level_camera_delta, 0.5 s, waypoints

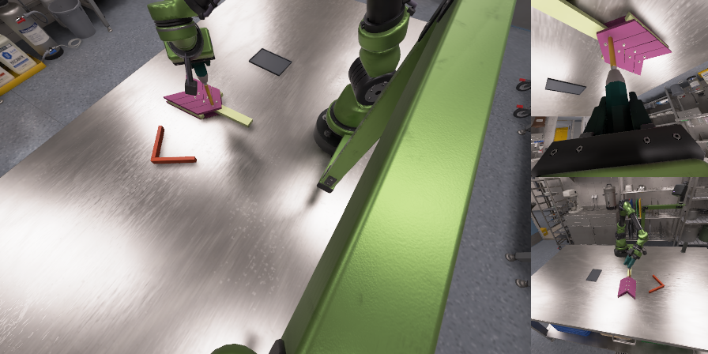R -181 344 493, -15 76 64, -97 0 -24, 35. Camera 1282, 0 92 40, 100 0 0

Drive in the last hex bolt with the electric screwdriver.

R501507499500500500467
